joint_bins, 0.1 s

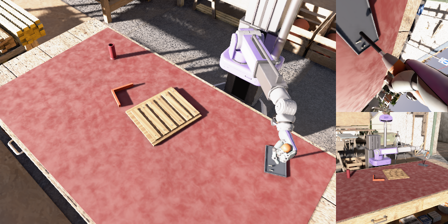R joints -40 101 182 -11 -41 -79, 724 500 143, 92 -14 -37, 1 95 -31, 0, tips 36 65 102, 19 31 73, 5 29 74, -8 26 68, -20 27 68. Torso joints 400. Base. Camera 1391 502 1092, -48 -41 -77, -64 77 0

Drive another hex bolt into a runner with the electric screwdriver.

129 126 119 123 142 133 0 128 128 128 128 128 128 129 128 128 128 128 128 128 128 128 128 128 128 128
